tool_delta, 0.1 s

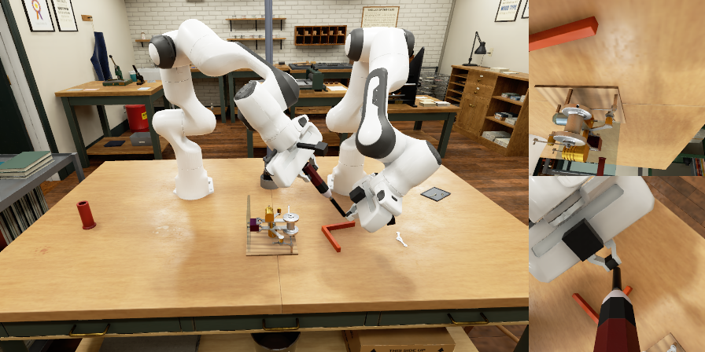R 122 354 757, 61 80 1, -55 43 -72, 28. L 251 497 758, -62 77 15, -11 11 -99, 0. Camera 674, -1 43 90, 100 1 0

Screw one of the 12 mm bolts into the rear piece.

R499500494500500500472 L500500494
